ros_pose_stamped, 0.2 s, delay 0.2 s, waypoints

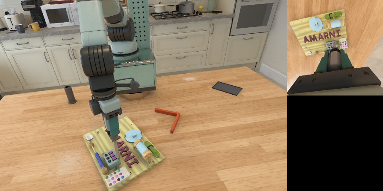R 520 -100 196, 1 -1 -100, 91 42 0, 34. Camera 945 -31 575, -84 8 -54, 13 99 -7
pose: {position: {x: 0.5197, y: -0.1000, z: 0.1963}, orientation: {x: 0.540, y: 0.841, z: -0.002, w: 0.005}}
gripper: {position: 0.0340}

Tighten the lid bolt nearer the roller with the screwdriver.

pose: {position: {x: 0.5193, y: -0.0993, z: 0.1899}, orientation: {x: 0.539, y: 0.842, z: -0.002, w: 0.004}}
gripper: {position: 0.0005}
